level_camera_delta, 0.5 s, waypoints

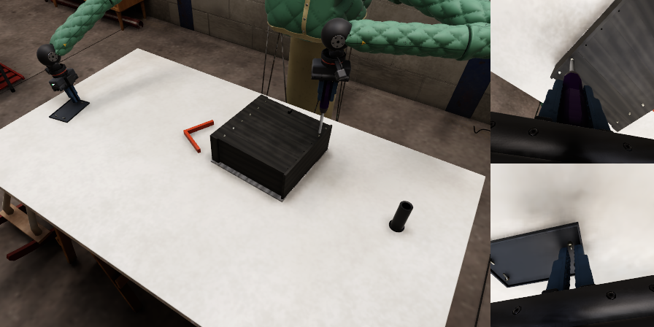R -752 978 1361, 23 97 -8, 36 -1 93, 8. L 255 705 991, 0 100 0, -99 0 12, 27. Base. Camera 1758, 0 71 70, 100 0 0

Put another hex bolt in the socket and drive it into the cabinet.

R500503499499500500501 L500486500500500501490 B500499500
